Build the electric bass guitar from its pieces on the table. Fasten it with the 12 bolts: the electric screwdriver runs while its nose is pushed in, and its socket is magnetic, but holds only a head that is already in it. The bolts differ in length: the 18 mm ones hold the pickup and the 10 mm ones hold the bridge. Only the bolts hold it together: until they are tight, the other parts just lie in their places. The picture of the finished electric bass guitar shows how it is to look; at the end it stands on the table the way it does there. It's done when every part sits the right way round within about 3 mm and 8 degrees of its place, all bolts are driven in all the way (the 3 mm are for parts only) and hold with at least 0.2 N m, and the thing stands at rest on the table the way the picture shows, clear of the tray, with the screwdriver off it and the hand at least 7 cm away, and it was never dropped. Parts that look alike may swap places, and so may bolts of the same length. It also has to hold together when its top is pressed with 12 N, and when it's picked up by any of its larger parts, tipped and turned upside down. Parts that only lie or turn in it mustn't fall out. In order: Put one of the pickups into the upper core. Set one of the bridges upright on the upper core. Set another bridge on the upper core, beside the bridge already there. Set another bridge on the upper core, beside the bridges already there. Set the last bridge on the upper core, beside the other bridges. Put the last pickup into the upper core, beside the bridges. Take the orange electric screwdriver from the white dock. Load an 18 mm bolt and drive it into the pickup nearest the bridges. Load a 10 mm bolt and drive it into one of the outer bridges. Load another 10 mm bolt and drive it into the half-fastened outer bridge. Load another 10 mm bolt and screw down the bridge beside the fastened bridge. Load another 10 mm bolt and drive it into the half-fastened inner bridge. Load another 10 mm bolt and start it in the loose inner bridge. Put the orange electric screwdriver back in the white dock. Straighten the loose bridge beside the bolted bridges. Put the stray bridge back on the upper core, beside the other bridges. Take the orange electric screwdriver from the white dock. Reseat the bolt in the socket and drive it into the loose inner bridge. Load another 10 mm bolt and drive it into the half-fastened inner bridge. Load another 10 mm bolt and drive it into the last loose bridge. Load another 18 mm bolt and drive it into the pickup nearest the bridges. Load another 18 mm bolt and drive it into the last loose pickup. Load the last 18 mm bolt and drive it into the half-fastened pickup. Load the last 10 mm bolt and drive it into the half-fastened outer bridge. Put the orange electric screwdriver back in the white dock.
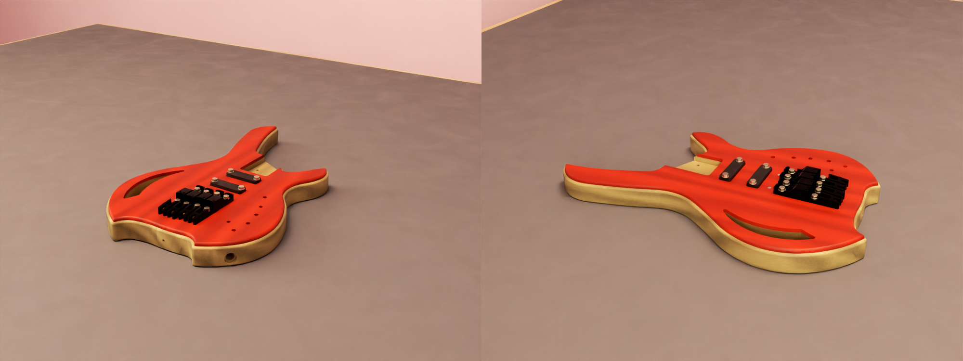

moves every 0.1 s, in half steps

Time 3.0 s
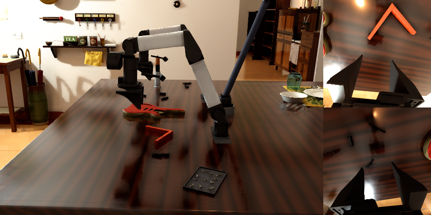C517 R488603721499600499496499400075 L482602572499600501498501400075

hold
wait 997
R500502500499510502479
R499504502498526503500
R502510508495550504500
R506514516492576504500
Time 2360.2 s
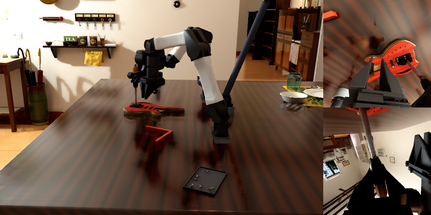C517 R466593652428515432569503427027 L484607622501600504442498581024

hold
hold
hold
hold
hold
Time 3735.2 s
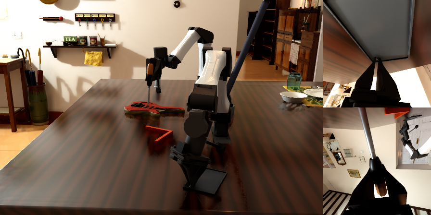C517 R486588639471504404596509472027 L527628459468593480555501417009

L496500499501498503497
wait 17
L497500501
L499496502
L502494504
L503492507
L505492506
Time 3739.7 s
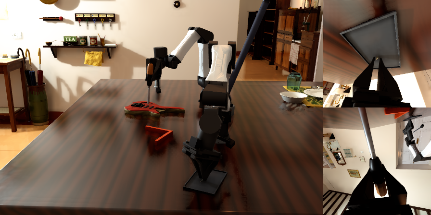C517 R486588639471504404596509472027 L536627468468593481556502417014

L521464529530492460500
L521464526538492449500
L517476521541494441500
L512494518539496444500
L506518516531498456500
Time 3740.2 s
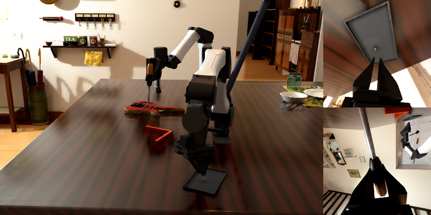C517 R486588639471504404596509472027 L534622464490599492557499418014

L506528516
L505528513515498481500
L505520506
L504512501
hold
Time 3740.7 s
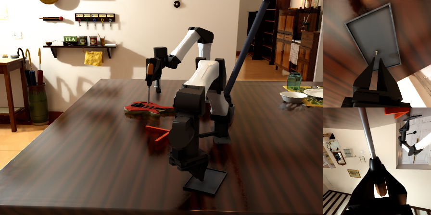C517 R486588639471504404596509472027 L534626465502600501557500418014

hold
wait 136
L502502504
L502506504
L504506505
L504506508
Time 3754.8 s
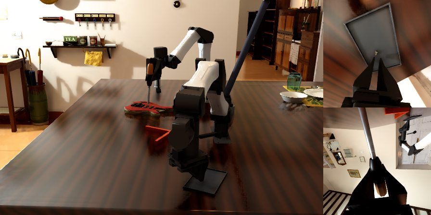C517 R486588639471504404596509472027 L534627465502600501557500418014

L506504509
L505504506
L503504502
L502506497
L502506497
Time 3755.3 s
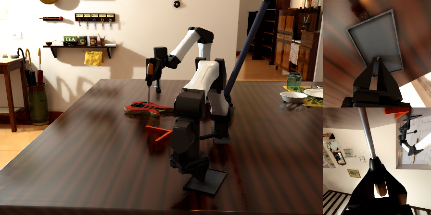C517 R486588639471504404596509472027 L535628468503600504557501418014

hold
L502502497
hold
hold
hold
hold
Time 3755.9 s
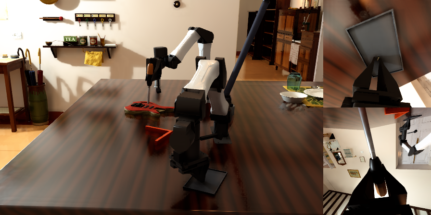C517 R486588639472504404596509472027 L535629468503600502557500418014

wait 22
L498498496
L495496497
L494496498
L494498501
L496500502
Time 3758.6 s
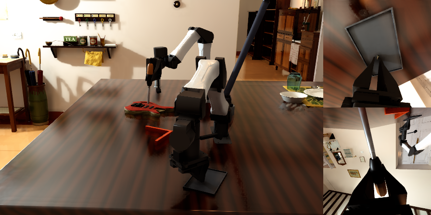C517 R486588639472504404596509472027 L534628467502600501557500418014

hold
L497500501
hold
hold
L500500500
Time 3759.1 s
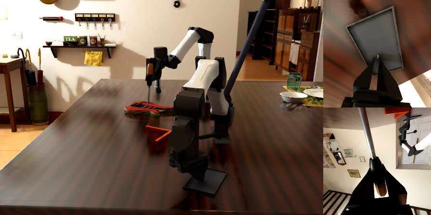C517 R486588639471504404596509472027 L534628467502600501557500418014

hold
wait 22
L502500504
L502496504
L504490505
L504482505
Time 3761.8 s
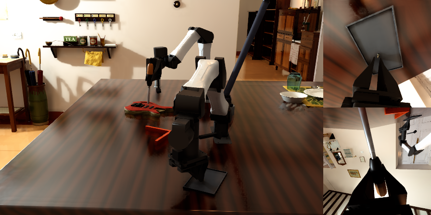C517 R486588639472504404596509472027 L534628467502600501557500418014

L502480504
L501482503
hold
hold
hold
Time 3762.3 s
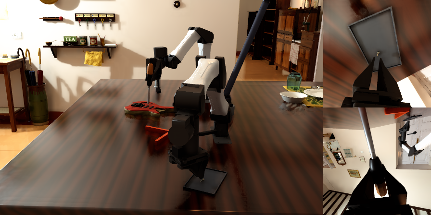C517 R486588639472504404596509472027 L534625467502600501557500418014

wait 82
L503504499
L506510495
L509514494
L508518496
L507518497501498498500
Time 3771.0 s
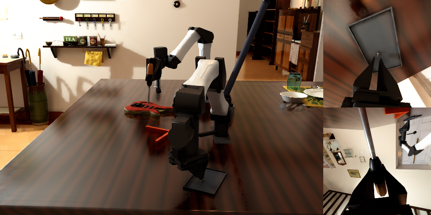C517 R486588639472504404596509472027 L534626467502600502558500418014

L506516499
L504516498
L504514498
hold
hold
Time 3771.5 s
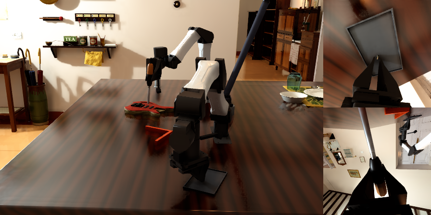C517 R486588639472504404596509472027 L535628467503600503558501419014

hold
hold
L501502498
hold
L501502498
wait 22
L501498496
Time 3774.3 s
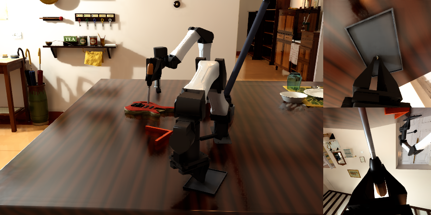C517 R486588639472504404596509472027 L535629467503600503558501419014

L499494494497500501500
hold
hold
L499496497498500499496
hold
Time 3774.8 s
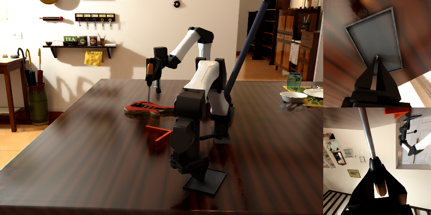C517 R486588639472504404596509472027 L535628467502600502558500418010

L501498498498500499497
hold
L503498499498500499497
L501498498
hold
